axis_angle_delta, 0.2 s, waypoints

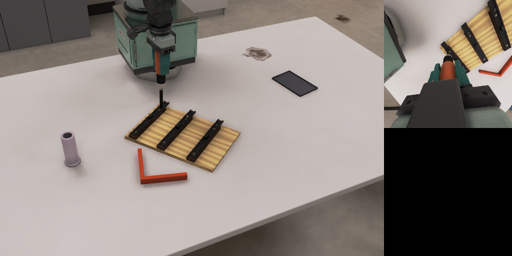R 271 -86 175, 0 0 -100, 99 13 0, 35. Camera 1382 -508 884, -70 34 -63, 42 91 2

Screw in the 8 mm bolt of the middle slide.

position: -0.1 -0.1 -0.2; rotation: 0.25 -0.95 -0.20 0.2; gripper: 0.0
